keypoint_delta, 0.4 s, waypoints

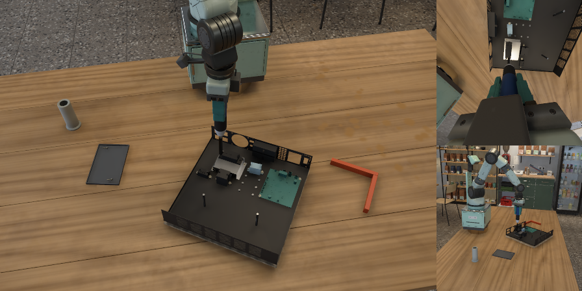R -10 664 673, -1 100 0, -14 0 -99, 32. Camera 892, -2 76 64, 100 2 0

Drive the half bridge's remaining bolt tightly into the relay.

R500501503491500469510500530
